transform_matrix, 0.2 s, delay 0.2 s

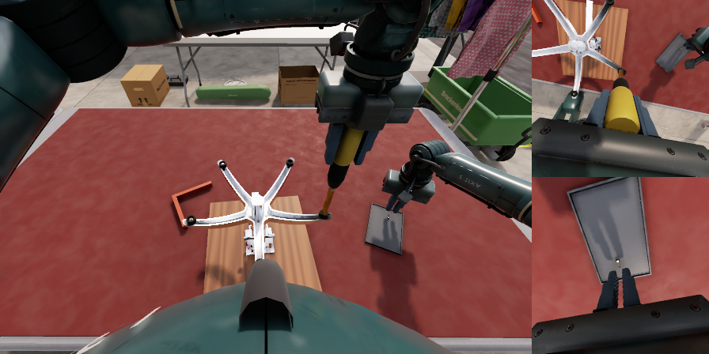R 509 -377 41, 0 0 -100, 41 91 0, 9. L 377 -121 366, 0 0 -100, -1 -100 0, 34. Base. Head 0 47. Camera 109 0 604, 68 0 -73, 0 -100 0
right matrix: -0.913 0.408 -0.004 0.509 0.408 0.913 -0.001 -0.377 0.003 -0.002 -1.000 0.041; gripper: 0.009
left matrix: 1.000 -0.008 -0.003 0.377 -0.008 -1.000 0.004 -0.121 -0.003 -0.004 -1.000 0.366; gripper: 0.034
base: 0.000 0.000 0.000
head: 0.001 0.821

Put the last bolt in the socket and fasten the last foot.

right matrix: -0.909 0.416 -0.003 0.509 0.416 0.909 -0.001 -0.377 0.003 -0.002 -1.000 0.035
left matrix: 1.000 -0.010 -0.008 0.377 -0.009 -1.000 0.007 -0.121 -0.008 -0.006 -1.000 0.367; gripper: 0.000
